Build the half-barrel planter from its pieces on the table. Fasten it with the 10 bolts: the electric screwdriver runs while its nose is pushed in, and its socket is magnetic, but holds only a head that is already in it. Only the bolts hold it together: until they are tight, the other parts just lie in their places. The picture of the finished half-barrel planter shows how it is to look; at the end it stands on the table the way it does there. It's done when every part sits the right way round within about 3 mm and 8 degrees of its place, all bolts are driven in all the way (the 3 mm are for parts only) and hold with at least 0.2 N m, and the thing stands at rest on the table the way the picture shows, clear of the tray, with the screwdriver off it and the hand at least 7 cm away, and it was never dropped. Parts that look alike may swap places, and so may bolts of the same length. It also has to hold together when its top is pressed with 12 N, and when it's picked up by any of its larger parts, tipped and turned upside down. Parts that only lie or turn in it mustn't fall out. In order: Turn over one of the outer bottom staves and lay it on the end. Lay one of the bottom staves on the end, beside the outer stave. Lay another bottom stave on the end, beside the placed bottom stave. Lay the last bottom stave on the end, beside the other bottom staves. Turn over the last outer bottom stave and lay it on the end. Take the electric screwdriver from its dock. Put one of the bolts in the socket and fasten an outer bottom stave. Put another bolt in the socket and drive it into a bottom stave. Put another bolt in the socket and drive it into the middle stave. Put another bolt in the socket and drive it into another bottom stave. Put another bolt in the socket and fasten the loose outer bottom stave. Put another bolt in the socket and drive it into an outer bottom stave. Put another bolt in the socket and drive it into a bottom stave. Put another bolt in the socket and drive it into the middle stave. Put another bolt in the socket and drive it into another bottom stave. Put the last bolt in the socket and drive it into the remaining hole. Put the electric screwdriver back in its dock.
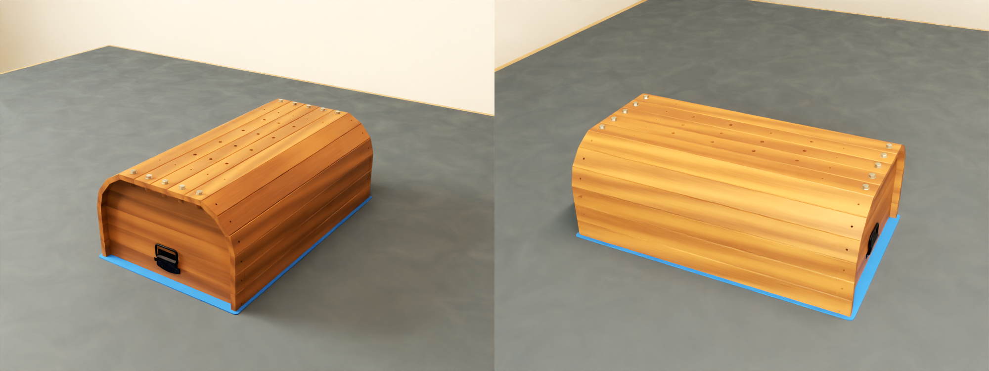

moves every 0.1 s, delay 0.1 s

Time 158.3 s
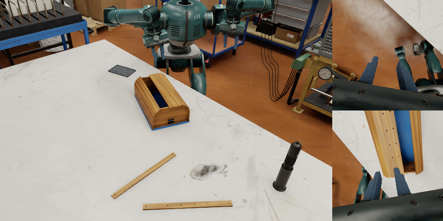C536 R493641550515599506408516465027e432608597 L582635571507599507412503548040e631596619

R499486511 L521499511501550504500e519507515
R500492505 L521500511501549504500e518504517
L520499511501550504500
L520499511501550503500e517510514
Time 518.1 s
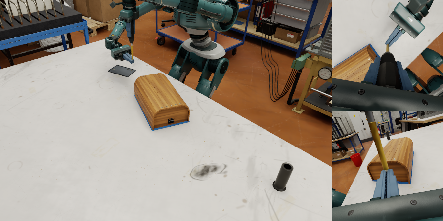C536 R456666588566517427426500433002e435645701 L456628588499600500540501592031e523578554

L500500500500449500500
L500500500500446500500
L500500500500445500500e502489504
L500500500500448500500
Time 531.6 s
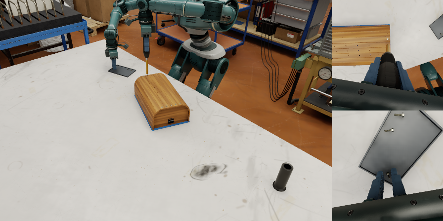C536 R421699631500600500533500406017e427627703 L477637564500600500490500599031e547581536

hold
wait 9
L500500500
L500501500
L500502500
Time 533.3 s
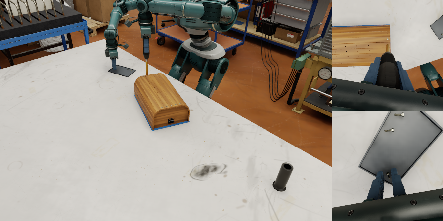C536 R421699631500600500533500406017e427627703 L477638564500600500490500599031e546582536

hold
hold
hold
hold
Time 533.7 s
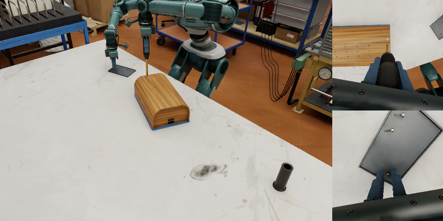C536 R421699631500600499533500406017e427627703 L477638564500600500490500599031e546582536

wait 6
L500499500
L500497500
hold
L500499500
L500501500
L500502500
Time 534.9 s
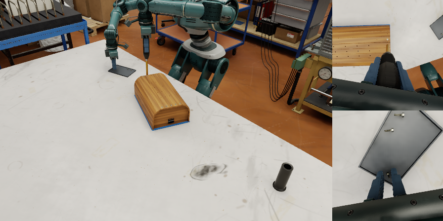C536 R421699631500600500533500406017e427627703 L477638564500600500490500599031e546582536

hold
hold
hold
hold
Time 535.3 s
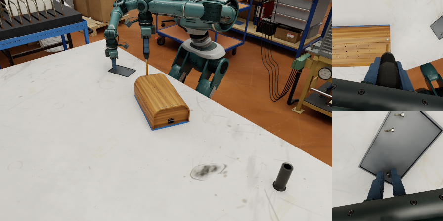C536 R421699631500600499533500406017e427627703 L477638564500600500490500599031e546582536

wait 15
R500500500500499500496
L500502500
R501501500500498500496 L500504500
R501502500500498500497 L500505500
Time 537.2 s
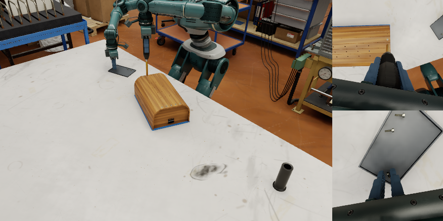C536 R421699631500600499534500406013e427627703 L477638564500600500490500599031e546582536

R501503500500498500500 L500505499
R501505501e499498500 L500505499
R501506501500499500500 L499505500e500499500
R500504500
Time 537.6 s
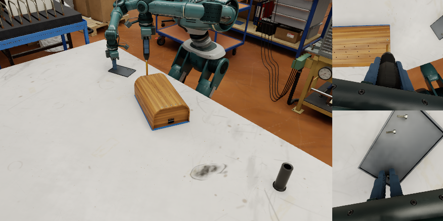C536 R421701631499600499536500407010e427627703 L477639564500600500490500599031e546583536

L500504500
R500502500
R500501500500500500497
hold
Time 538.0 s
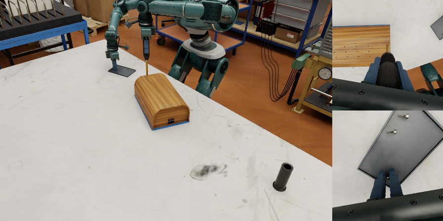C536 R421702631499600499537500407010e427627703 L477639564500600500490500599031e546582536

hold
R499500500
hold
R499500500500500500497
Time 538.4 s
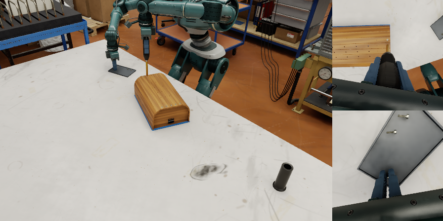C536 R421702631499600499537500407006e427627703 L477639564500600500490500599031e546582536

hold
L500504500
hold
L500504501
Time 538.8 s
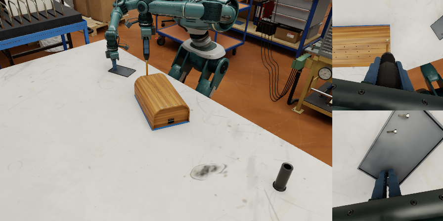C536 R421701631499600499537499407006e427627703 L477639564500600500490500599031e546582536

hold
hold
R501499499
R503499498
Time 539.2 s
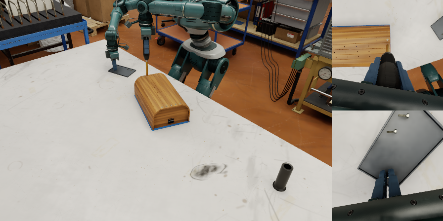C536 R421701631499600499537499407006e427627703 L477639565500600499490501599031e546582536

R505499496
R505500495 L501504500
R504501495
R503501497
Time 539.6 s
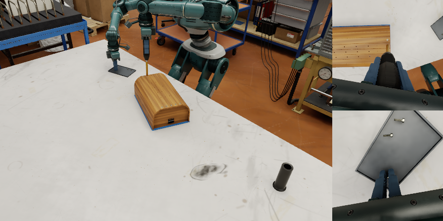C536 R423701630499600499537499407006e427627702 L477640565500600499490501599031e546582536

R501500499500500500506 L500504500
R500500500
hold
L500504500
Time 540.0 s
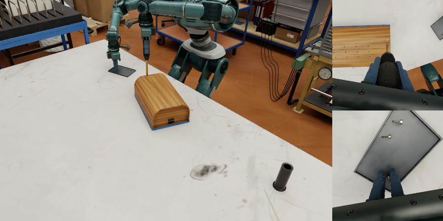C536 R423701629499600499537499407012e427627702 L477640565500600499490501599031e546582536

hold
hold
hold
hold
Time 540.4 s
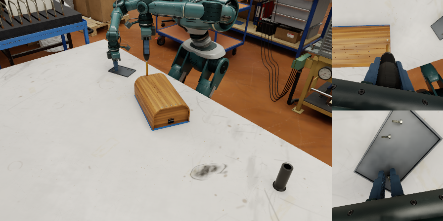C536 R423701629499600499537499407012e427627702 L477640564500600499490501599031e546582536

hold
R500498499
R499495499500500499497
R496494498500501499506
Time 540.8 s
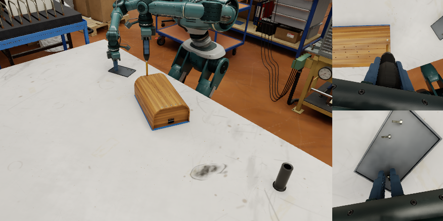C536 R423701629499600499537499407012e427627702 L477640564500600499490501599031e546582536

R492496498500502500500
R490498496500502500500 L500504500
R490500496500502500500
R494500497500502500500 L500504500
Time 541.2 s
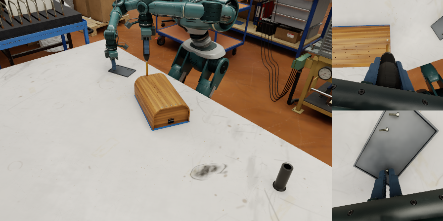C536 R421699628500600499535499406008e426627701 L477640564500600499490501599031e546582536

R497500499
hold
hold
hold
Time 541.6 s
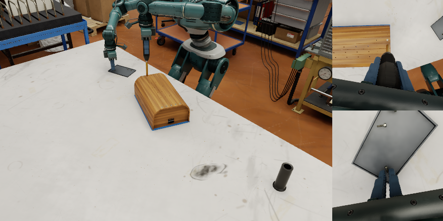C536 R419699627500600499533499406008e426627700 L477640564500600499490501599031e546582536

hold
hold
hold
hold
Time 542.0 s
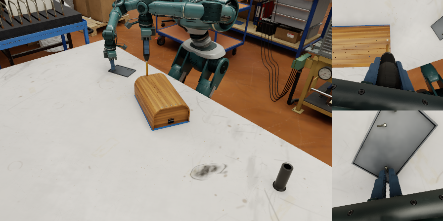C536 R419699627500600499533499406008e426627700 L477640564500600499490501599031e546582536

hold
L499501500
L500499500
L500499500
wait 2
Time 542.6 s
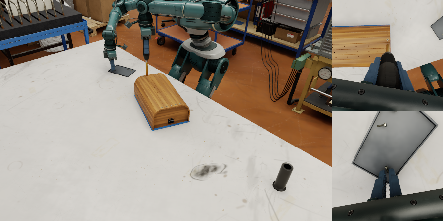C536 R419699627500600499533499406008e426627700 L477639564500600500490500599031e546582536

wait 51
R500501500500499500500
R500502500
R500503500500499500500
R500504500500499500500
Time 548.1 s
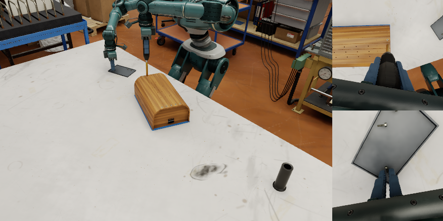C536 R419700627500600499534499406008e426627700 L477639564500600500490500599031e546582536

R500505500
R500504500
hold
R500501499
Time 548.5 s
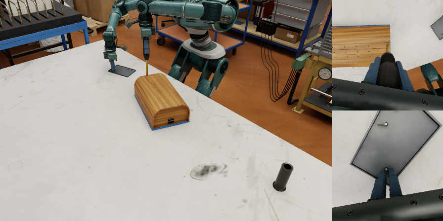C536 R419701627500600499535499406008e426627700 L477639564500600500490500599031e546582536

R500501499500500500497
hold
R500500500500500500497
hold
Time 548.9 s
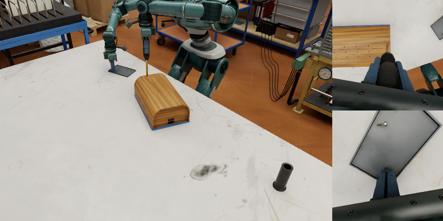C536 R419701627500600499535499406002e426627700 L477639564500600500490500599031e546582536

hold
R500500500500500500505
hold
hold
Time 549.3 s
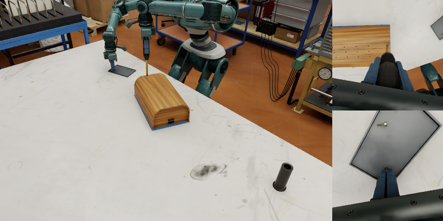C536 R419701627500600499535499406002e426627700 L477639564500600500490500599031e546582536

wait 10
R500499500
R500497500
R500493500 L500500500
R502489499 L500499500
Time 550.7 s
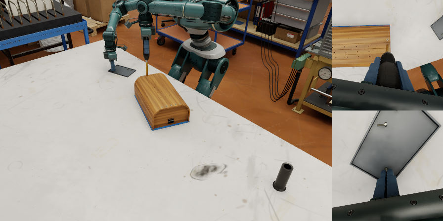C536 R419700627500600499535499406002e426627700 L477639564500600500490500599031e546582536

R504486496498502498500 L500497501
R507483493496505496500 L500495501
R510481489493510491500 L500491501
R514479484489514486500 L499487502500501500500
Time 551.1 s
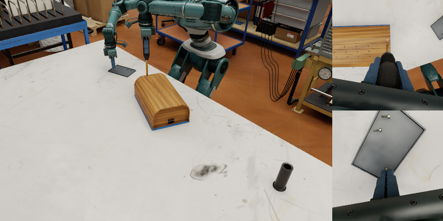C536 R421695625503600496532496405002e426626701 L477639564500600499490501599031e546582536

R518480480486518481500 L495485506500504500500
R521481477485522477500 L490482511500507500500
R522483476485523474500 L483480518500513500500
R522485476486521473500 L477479526500518501500
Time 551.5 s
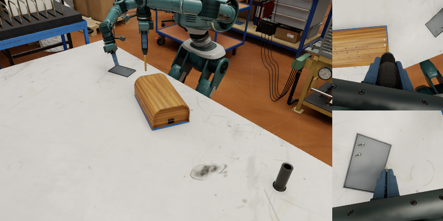C536 R429686616527592471497471404002e427626705 L474632568500600500497500600031e544579538

R521486477488520472500 L472484532500522500500
R521486477490518471500 L469489536500524500500
R522485477491517469500 L472496532500521500500
R523484477491516466500 L478500524500515501500
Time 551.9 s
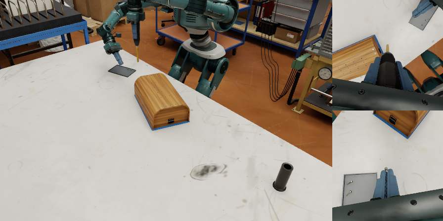C536 R438680606549569447458466416002e429631707 L462626581500600500529500596031e531577547

R523484477492514465500 L486502516500509501500
R523484476493511465500 L491503511500505500500
R521485477494508470500 L495502506500503500500
R519487479496506477500
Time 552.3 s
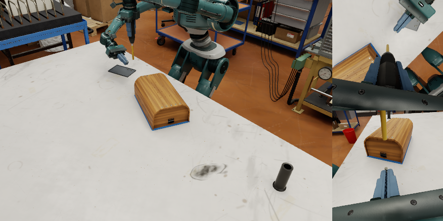C536 R447673597564534431431486429002e433640706 L457628588500600499541500591031e524579554

R516489483497504484500
R512490486498502490500 L500499500
R508493490499501495500
R505495493500500498500
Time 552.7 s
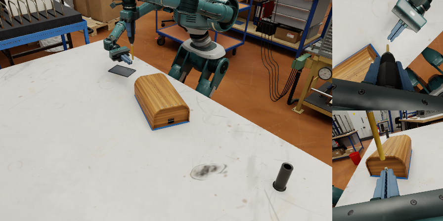C536 R453669590566517427426499433002e436646702 L456628588500600499541501591031e523579554

R504498497
hold
hold
hold
hold
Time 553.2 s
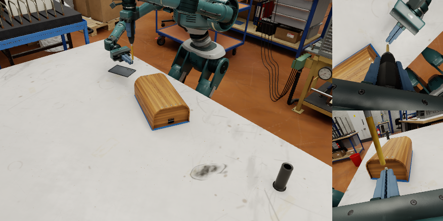C536 R454668589566517427426500433002e436647701 L456628588500600499541501591031e523579554

R500500500
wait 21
R502499500
R503499499
R505499498
R505498498
R503497499
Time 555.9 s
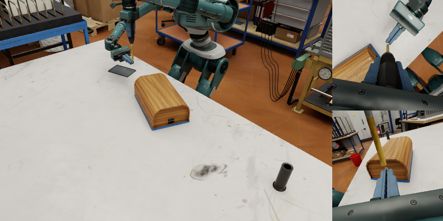C536 R455668588566517427426500433002e436647701 L456628588500600499541501591031e523579554

R501496499
hold
R500497500
hold
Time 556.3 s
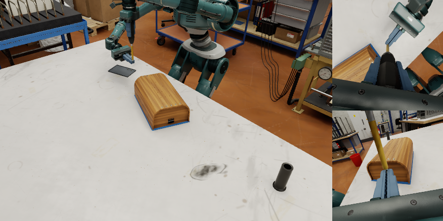C536 R456666588566517427426500433002e435647700 L456628588500600499541501591031e523579554

R500498500 L500499500501490500500
L500499500501469500500
L500499500500453500500e503490503
Re498497500 L500499501500447500500
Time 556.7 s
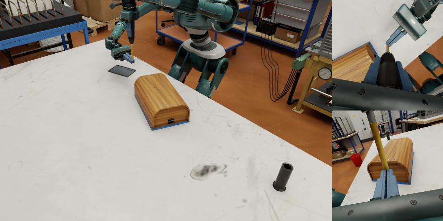C536 R456666588566517427426500433001e435646701 L456628588500600500523500597031e523578554

L500499501500446500500
L500499500500445500500
L500499500500464500500
L500499500500503500500
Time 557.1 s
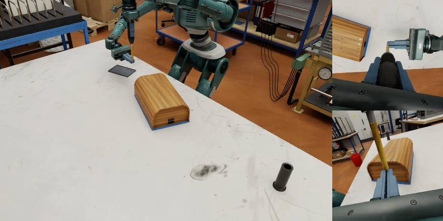C536 R456666588566517427426500433001e435646701 L456628588500600500448500585031e524574556

L500499500500533500500
L500499500500544500500
L500499500500536500500
L500499500500519500500
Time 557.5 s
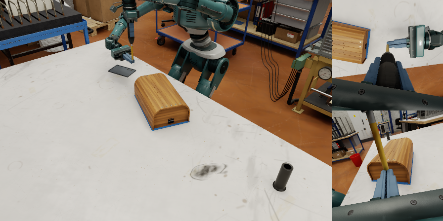C536 R456666588566517427426500433002e435646701 L456628588500600500473500596031e524576555

hold
hold
hold
hold
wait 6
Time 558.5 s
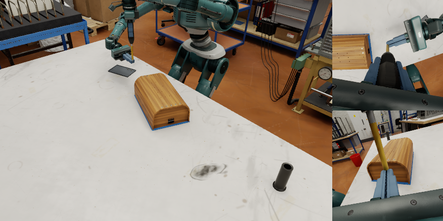C536 R456666588566517427426500433001e435646701 L456628588500600500490500599031e523577555

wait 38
R500500500500500500514
R500500500500500500511
hold
hold
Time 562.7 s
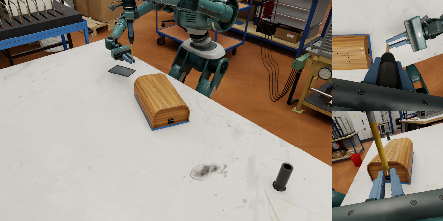C536 R456666588566517427426500433012e435646701 L456628588500600500490500599031e523577555

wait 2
R500500501
R498500504
R495500507500500500505
R492501510 L503499499
R489501512501501501500 L506500496
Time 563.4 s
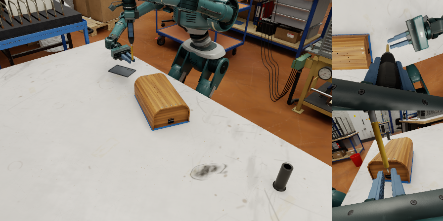C536 R455666590566517427426500433017e435645702 L456628588500600500490500599031e523576555

R488502516506501502500 L512500490
R489504520511501503500 L520499483
R490508523517503505500 L528498476
R493511524522504507500 L534498473e535497475
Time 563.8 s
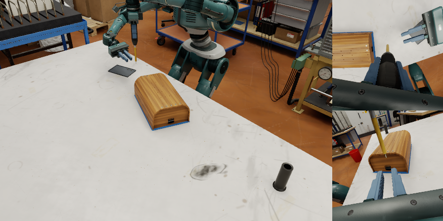C536 R450667597564527428424505435017e434641707 L462628583500600499490501599031e528576550

R495514525527506509500 L536501472
R496517526532507510500 L534505473
R497518526533509511500 L528509476
R497518525531511512500 L522512482
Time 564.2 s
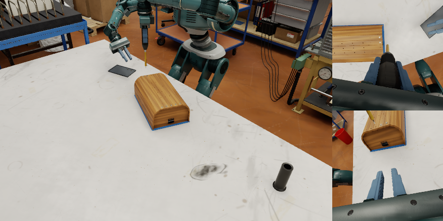C536 R448674607552562441417519447017e430628713 L477630571500600500490500599031e543577540

R498520524530513513500 L514512488500500500500
R498521525530514515500 L508510494
R498521523529514516500 L503507497
R497520522527515516500 L501504499
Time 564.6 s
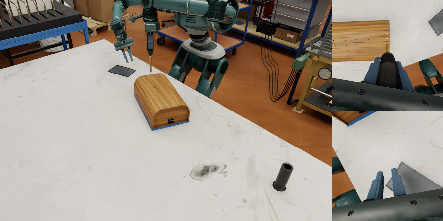C536 R448681616532587463407521468017e427621711 L482634567500600500490500599031e550580535

R498521519523514515500
R499521516519512514500e496503474 L500500500
R500521513514509511500
R501520509509506507500
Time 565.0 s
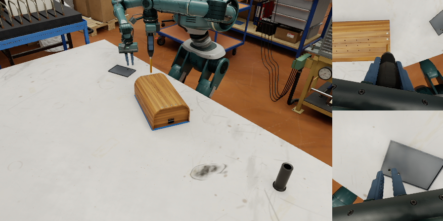C536 R447691625505600494400505494017e425622701 L482635566500600500490500599031e550580535

R501519506505503503500
R500515503
R500510502
R500506501
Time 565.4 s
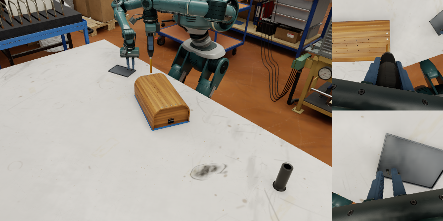C536 R447697627501600501400501498017e425625697 L482636566500600500490500599031e550580535

R500504500
hold
hold
hold
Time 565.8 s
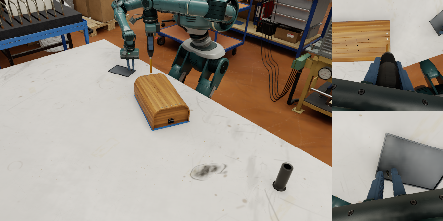C536 R447699627501600500400501498017e426626697 L482636566500600500490500599031e550580535

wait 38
L501500500
L501501500
L501502500
hold
L500501501
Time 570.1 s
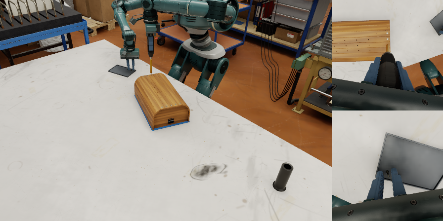C536 R447699627501600500400501498017e426626697 L482636566500600500490500599031e551580535

L500501501
L500501500
hold
L500499500
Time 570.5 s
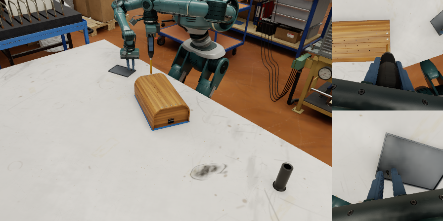C536 R447699627501600500400501498017e426626697 L482637566500600499490501599031e551580534

hold
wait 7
L500500500
L500501500
L500502500
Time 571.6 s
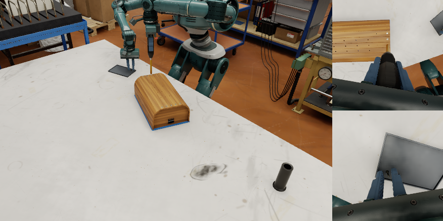C536 R447699627501600500400501498017e426626697 L482637566500600500490500599031e551581534

hold
L500501500
L500501500
hold
